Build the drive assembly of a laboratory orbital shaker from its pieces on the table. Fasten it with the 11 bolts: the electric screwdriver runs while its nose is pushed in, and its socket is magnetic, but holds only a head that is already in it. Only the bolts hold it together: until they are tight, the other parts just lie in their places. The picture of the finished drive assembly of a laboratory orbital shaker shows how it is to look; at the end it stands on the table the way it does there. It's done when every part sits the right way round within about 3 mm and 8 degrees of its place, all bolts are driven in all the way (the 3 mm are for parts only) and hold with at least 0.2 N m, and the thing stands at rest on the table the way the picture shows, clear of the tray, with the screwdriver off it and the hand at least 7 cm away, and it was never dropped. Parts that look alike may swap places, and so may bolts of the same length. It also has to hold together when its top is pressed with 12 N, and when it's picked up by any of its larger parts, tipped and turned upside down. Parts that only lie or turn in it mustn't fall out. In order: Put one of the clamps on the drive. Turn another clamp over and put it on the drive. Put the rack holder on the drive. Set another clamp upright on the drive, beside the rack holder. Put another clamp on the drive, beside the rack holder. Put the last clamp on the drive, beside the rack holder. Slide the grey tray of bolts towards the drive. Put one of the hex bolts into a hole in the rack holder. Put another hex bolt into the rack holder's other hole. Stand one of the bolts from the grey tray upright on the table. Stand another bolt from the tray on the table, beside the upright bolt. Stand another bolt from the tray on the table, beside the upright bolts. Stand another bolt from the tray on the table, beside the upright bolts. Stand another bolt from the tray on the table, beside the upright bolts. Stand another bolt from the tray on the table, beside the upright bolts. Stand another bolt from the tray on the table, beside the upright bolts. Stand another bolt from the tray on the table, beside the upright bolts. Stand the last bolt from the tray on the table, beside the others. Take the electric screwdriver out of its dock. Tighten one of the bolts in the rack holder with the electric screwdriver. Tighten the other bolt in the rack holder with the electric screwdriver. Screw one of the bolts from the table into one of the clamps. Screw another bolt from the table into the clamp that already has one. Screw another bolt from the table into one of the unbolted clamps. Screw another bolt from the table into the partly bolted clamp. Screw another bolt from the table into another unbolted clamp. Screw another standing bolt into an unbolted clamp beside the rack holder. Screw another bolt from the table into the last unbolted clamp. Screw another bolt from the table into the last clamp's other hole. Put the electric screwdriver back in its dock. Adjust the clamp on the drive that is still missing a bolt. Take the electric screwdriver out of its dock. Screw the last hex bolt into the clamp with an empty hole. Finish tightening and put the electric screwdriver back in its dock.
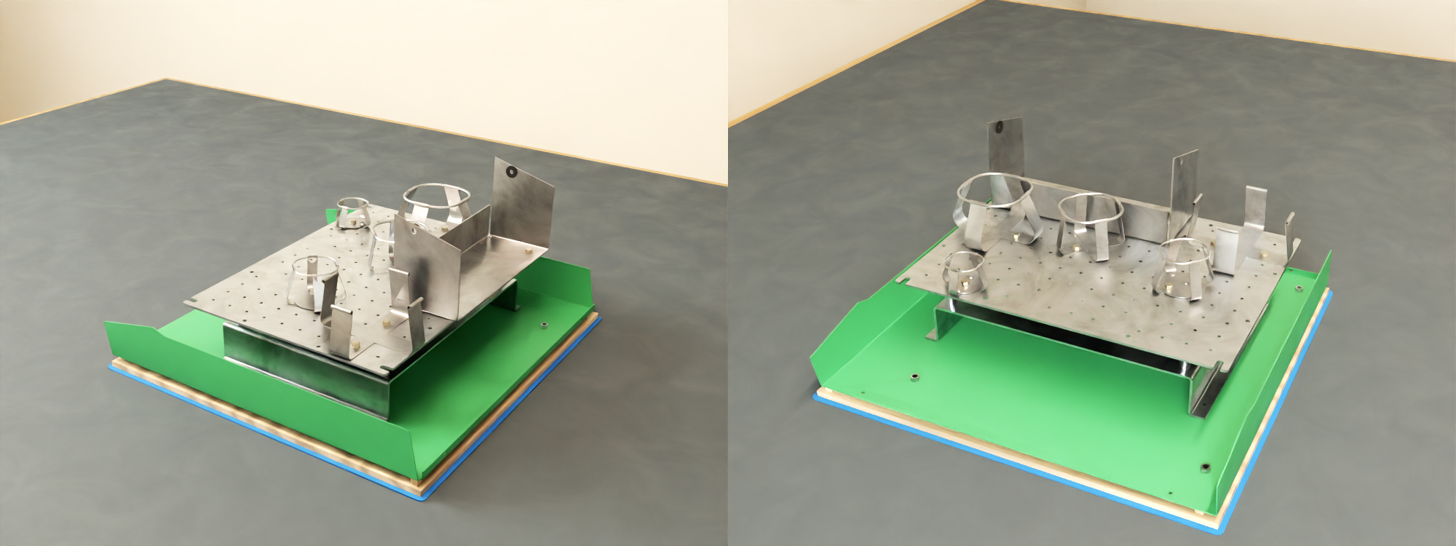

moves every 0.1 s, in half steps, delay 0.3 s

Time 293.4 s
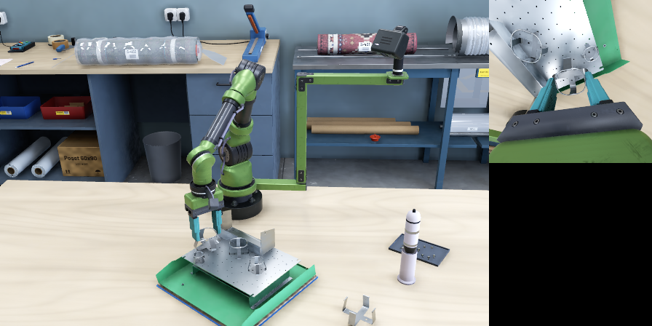C526 R468705552500600500416499445056e501609611

R511502507500480500500
R511500507500484500500
R509500506500486500500
R505500503500490500500
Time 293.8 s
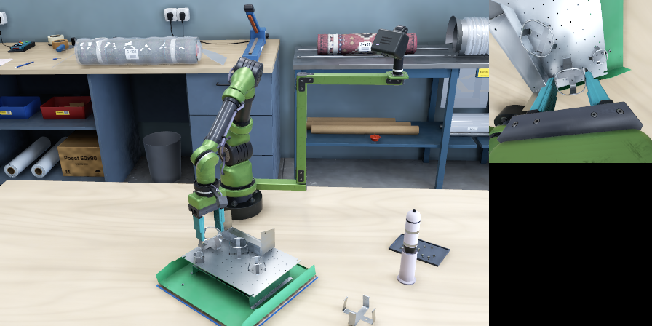C526 R470706554500600499425499433056e500608614

hold
R500500500
hold
Re489498503
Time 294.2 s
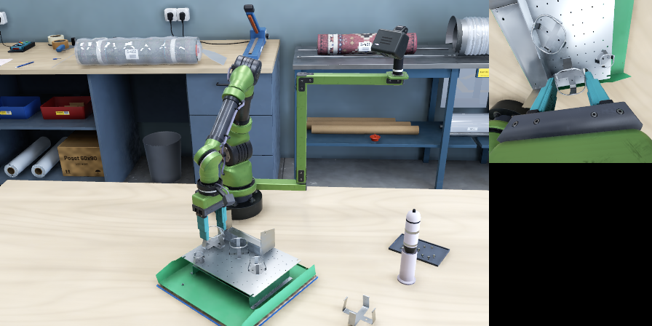C526 R472706555500600499433499426056e499607616

hold
hold
hold
hold
hold
